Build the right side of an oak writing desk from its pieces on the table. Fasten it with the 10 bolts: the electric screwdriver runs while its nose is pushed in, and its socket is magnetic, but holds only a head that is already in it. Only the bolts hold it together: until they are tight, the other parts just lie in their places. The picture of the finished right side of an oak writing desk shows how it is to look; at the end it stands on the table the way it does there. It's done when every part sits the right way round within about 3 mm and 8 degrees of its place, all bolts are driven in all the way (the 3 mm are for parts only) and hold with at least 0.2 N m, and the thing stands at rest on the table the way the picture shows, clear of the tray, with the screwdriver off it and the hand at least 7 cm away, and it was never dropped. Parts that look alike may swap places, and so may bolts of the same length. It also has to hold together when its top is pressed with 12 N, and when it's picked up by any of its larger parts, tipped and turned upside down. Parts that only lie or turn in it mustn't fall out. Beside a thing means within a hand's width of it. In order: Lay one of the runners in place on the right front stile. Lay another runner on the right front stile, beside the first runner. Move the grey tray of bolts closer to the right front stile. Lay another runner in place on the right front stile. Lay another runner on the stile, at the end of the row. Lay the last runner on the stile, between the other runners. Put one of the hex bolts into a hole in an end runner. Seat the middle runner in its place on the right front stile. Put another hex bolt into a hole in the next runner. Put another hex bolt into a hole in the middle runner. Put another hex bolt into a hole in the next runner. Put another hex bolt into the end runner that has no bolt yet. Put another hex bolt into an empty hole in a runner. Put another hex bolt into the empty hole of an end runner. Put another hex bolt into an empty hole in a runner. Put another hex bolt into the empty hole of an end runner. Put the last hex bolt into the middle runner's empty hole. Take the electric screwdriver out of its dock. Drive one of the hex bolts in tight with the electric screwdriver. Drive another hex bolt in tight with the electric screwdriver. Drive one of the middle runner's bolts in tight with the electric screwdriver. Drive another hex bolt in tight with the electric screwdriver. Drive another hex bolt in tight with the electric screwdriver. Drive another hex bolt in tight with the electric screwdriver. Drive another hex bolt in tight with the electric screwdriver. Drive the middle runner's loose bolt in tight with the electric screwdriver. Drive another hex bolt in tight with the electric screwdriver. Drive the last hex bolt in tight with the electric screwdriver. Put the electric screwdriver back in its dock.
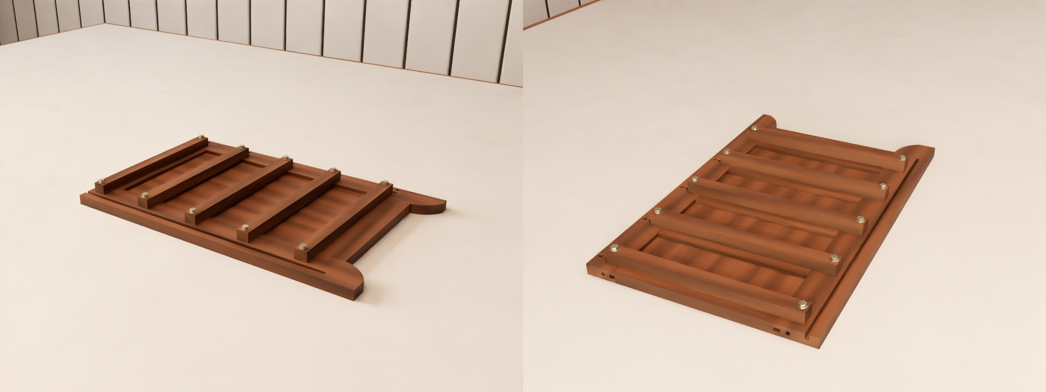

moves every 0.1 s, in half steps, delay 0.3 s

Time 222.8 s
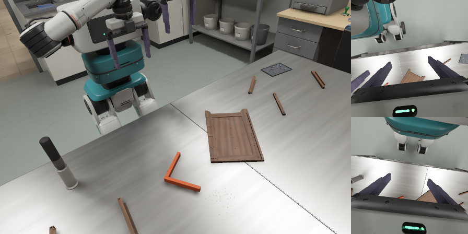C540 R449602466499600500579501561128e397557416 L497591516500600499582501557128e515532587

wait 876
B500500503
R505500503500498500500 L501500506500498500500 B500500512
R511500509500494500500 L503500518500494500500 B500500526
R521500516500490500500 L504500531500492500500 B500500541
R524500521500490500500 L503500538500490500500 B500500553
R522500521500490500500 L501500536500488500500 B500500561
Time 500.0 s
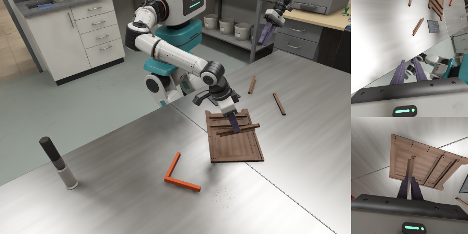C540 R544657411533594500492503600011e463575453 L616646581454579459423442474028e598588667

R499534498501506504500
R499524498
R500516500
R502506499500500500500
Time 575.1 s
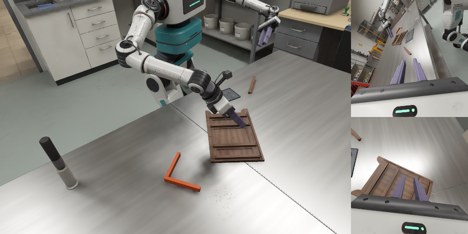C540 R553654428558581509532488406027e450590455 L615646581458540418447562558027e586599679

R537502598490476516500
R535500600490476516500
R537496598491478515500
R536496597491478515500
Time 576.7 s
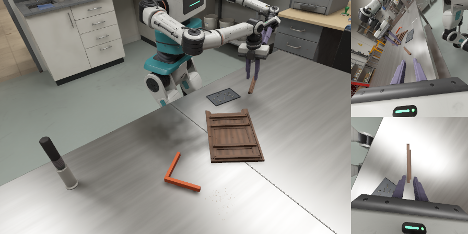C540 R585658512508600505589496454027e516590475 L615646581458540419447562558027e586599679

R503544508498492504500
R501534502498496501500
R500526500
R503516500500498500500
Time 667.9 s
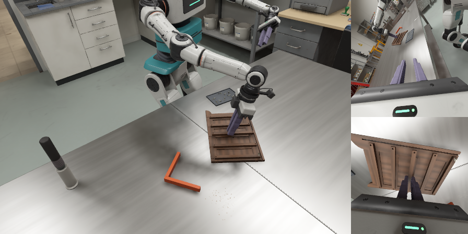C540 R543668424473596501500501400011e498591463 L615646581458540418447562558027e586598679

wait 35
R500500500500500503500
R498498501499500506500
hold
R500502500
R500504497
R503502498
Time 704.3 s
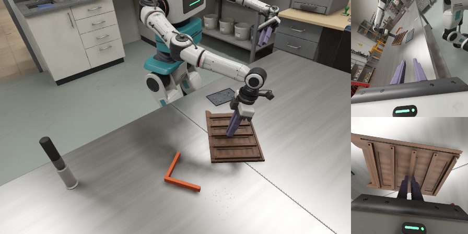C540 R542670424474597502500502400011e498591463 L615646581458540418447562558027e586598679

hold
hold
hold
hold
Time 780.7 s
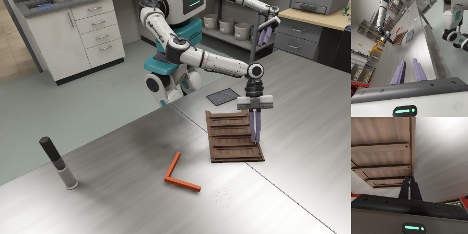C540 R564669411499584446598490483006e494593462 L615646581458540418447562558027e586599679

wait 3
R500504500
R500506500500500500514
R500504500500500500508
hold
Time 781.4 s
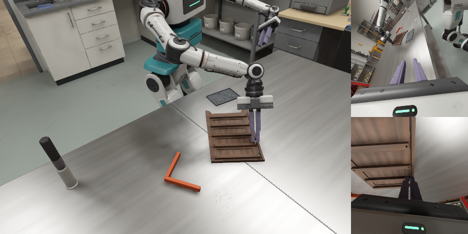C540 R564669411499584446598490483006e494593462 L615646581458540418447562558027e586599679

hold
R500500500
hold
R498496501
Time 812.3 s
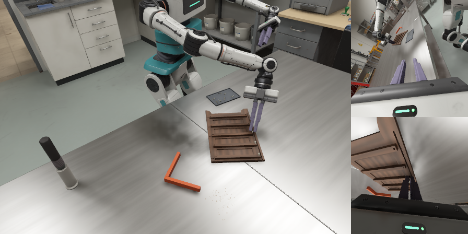C540 R566669426475580445592503462006e512592473 L615646581458540418447562558027e586599679

hold
hold
hold
R500488503502500499500
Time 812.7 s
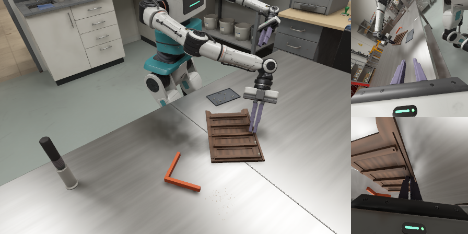C540 R566670426475580446592503462006e512593473 L615646581458540418447562558027e586599679

R501464507505502496500
R499450518511504491500
R497456538522506485500
R494470553528508480500
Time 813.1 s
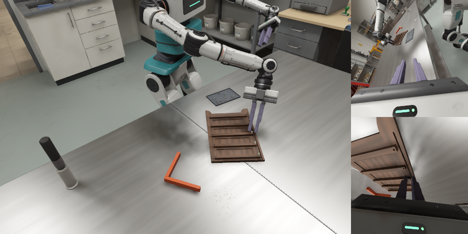C540 R566668426475581446592503462014e511590471 L615646581458540418447562558027e586599679

R497478561531508478500
R498484562531508478500
R497486564529510479500
R494492566529510479500
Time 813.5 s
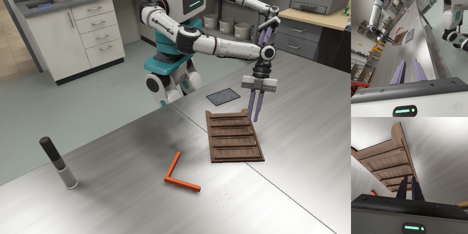C540 R565660434483589459591498458014e503586465 L615646581458540418447562558027e586599679

R495494568531508478500
R496496567532508480500
R495496565532508480500
R495500565531508478500
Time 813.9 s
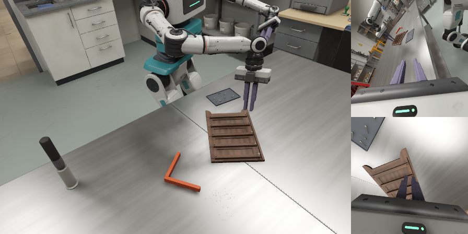C540 R564656449499599483587493451014e489585458 L615646581458540418447562558027e586599679

R495500565529508479500
R494500563529508479500
R494500563531508478500
R494502563531508478500
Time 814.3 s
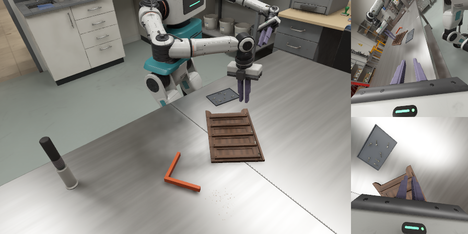C540 R563655461513599503583491445014e480588455 L615646581458540418447562558027e586599679

R494504563529508479500
R496508562529508479500
R496510559531508478500
R495516558531508478500
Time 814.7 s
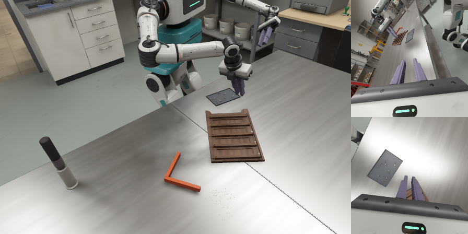C540 R561655475529593523578491437014e467591455 L615646581458540418447562558027e586599679

R492524555528508478500
R492532545527506479500
R495536529526506482500
R498538514520506487500
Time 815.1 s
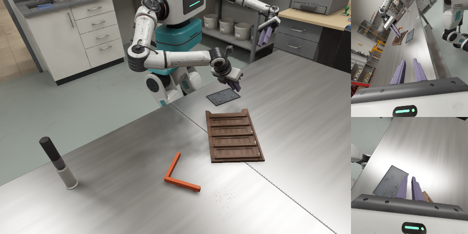C540 R560658488546579540572494431014e456596456 L615646581458540418447562558027e586599679

R499536506511504491500
R500528503506502495500
R498520501503500498500
R497514500
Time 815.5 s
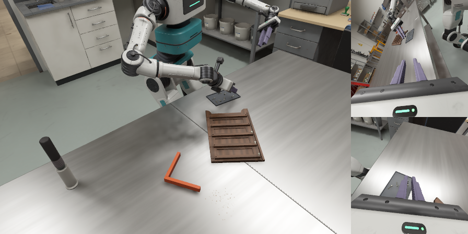C540 R558666495558564551568498426014e449601459 L615646581458540418447562558027e586599679

R500506500
hold
hold
hold
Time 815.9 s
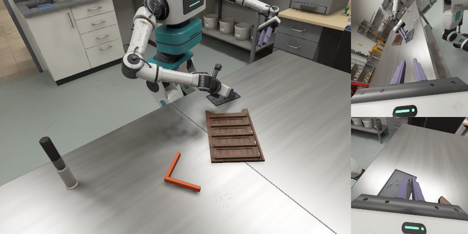C540 R558671496560561553567498426014e449605460 L615646581458540418447562558027e586599679

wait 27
R500500500500500500496
R499502498
hold
R497502500500500500506
R497500502
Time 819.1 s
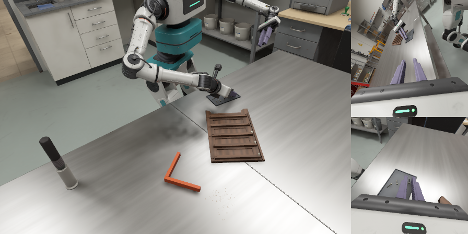C540 R558671496560561552567498426014e449605460 L615646581458540418447562558027e586599679

R500502503
R501504502
R500506500
hold
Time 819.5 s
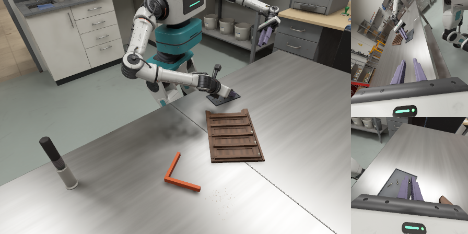C540 R558671496560561552567498426010e449605460 L615646581458540418447562558027e586599679

hold
R502500499500500500490
hold
R500500500
hold
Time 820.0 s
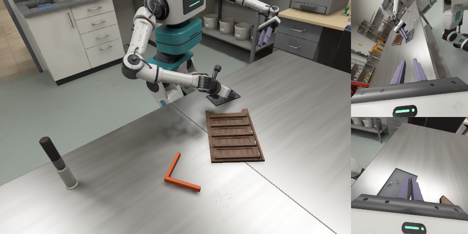C540 R558672496560561552567498426010e449605460 L615646581458540418447562558027e586599679

hold
hold
hold
hold
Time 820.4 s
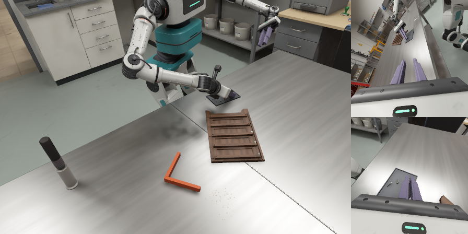C540 R558672496560561553567498426006e449605460 L615646581458540418447562558027e586599679

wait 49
R500492500498500501500
R500472500495500504500
R500456497492498509500
R503450488482496516500
R505454473475496523500e534458481
R505464458474498525500
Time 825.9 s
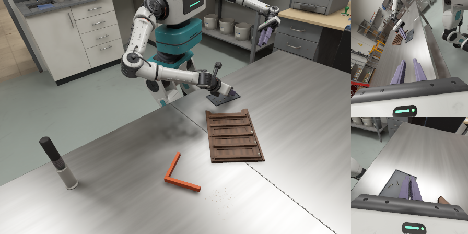C540 R558667496557565551568498426006e449601459 L615646581458540418447562558027e586599679

R504472451474498525500
R506482449474496525500
R508486448473496524500
R508490445473496524500
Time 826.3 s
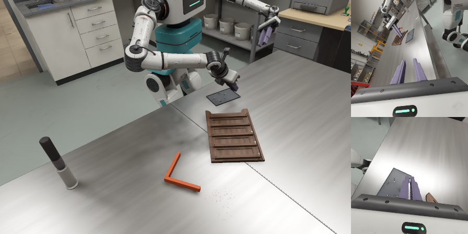C540 R559658487543582537570496429006e457594455 L615646581458540418447562558027e586599679

R507492444473498524500
R507496444473498524500
R507498444473496524500
R508498445471496525500
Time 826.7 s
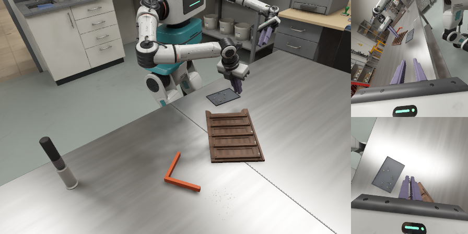C540 R561655477528593523573495431006e466591455 L615646581458540419447562558027e586599679

R509500447471496525500
R508502445473496524500
R508504445473498524500
R508504445473498524500
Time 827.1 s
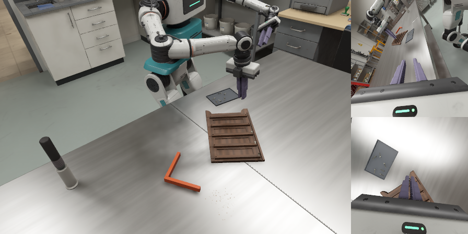C540 R563655465509600503575495434006e480588456 L615646581458540419447562558027e586599679

R508506445473496524500
R508510445473496524500
R508516448473496524500
R507524454475496523500
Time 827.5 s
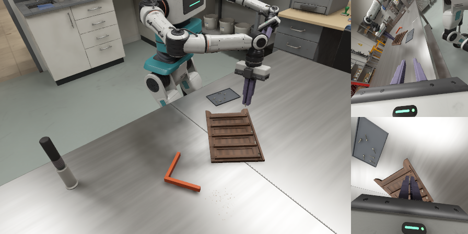C540 R565656452488597481578497437006e498585462 L615646581458540419447562558027e586599679

R506528465476496519500
R503532478483496514500
R501532489491498507500
R500524497
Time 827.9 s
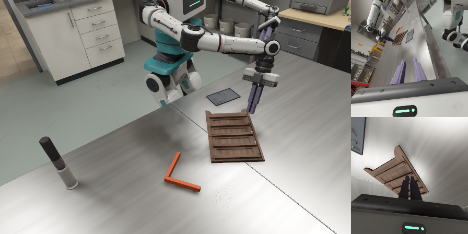C540 R566660442472589463579500439006e512587471 L615646581458540419447562558027e586599679

R501516502
hold
hold
R500500500
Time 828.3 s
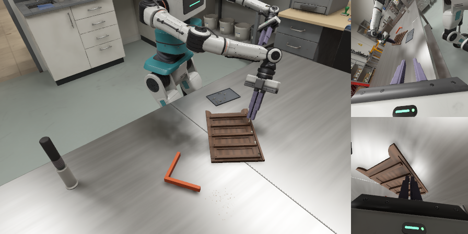C540 R567666441469586459580500440006e515590474 L615646581458540419447562558027e586599679

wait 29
R500504500
R500508500
R501508502
hold
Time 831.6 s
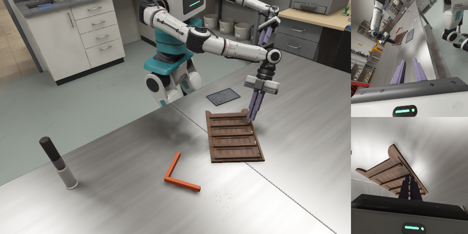C540 R567666441470586459580500440006e515590474 L615646581458540418447562558027e586599679

R500500500
hold
R502502499
R501504502
